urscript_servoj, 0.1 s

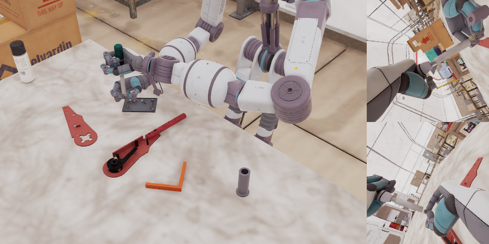R joints -6 19 -5 115 -20 -5 135, 591 -201 946, 69 72 10, 73 -68 -12, 0, tips 20 49 133, 28 67 136, 9 54 88. L joints 76 29 -88 109 -49 -15 27, 662 -227 1124, 88 -48 1, 48 87 -9, 0, tips 47 -77 128, 30 -51 80, 7 -50 80. Torso joints 546. Base. Camera 1337 900 1970, -52 -54 -66, -70 71 -3
servoj([-0.0978, 0.3294, -0.0918, 2.0055, -0.3492, -0.0868, 2.3567]) # right
rq_move(255) # right
set_thumb([0.020, 0.049, 0.133]) # right
set_index([0.028, 0.067, 0.136]) # right
set_middle([0.009, 0.054, 0.088]) # right
servoj([1.3232, 0.5036, -1.5306, 1.8951, -0.8488, -0.2705, 0.4769]) # left
rq_move(255) # left
set_thumb([0.047, -0.077, 0.128]) # left
set_index([0.030, -0.051, 0.080]) # left
set_middle([0.007, -0.050, 0.080]) # left
set_torso([0.546])
set_base([0.000, 0.000, 0.0000])

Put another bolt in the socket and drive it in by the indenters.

set_thumb([0.023, 0.053, 0.131]) # right
set_index([0.029, 0.063, 0.133]) # right
servoj([1.3524, 0.5082, -1.5470, 1.9072, -0.8148, -0.2824, 0.4716]) # left
set_thumb([0.046, -0.080, 0.126]) # left
set_index([0.031, -0.059, 0.074]) # left
set_middle([0.008, -0.050, 0.078]) # left
